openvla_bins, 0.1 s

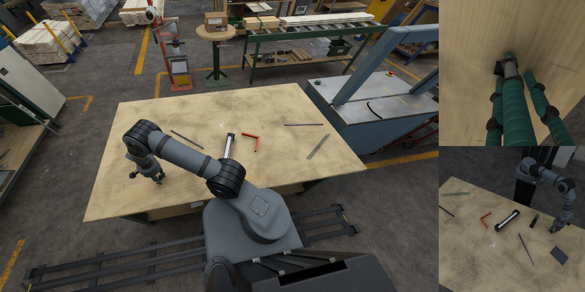R -364 202 895, 0 57 82, 96 23 -16, 38. Base. Camera 867, 0 -56 -83

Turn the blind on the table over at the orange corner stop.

128 128 128 128 128 128 49 128 128 128
